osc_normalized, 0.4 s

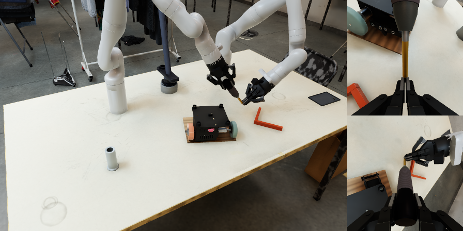R 404 80 221, 19 50 -84, 54 67 52, 33. L 387 239 72, -23 -63 -74, -97 9 23, 2. Camera 1190 -627 787, -71 39 -59, 48 88 1

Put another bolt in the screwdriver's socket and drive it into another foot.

[0.000, 0.000, 0.000, 0.000, 0.000, 0.000, 0.45, 0.003, -0.002, -0.004, 0.004, 0.000, -0.003, 0.64]
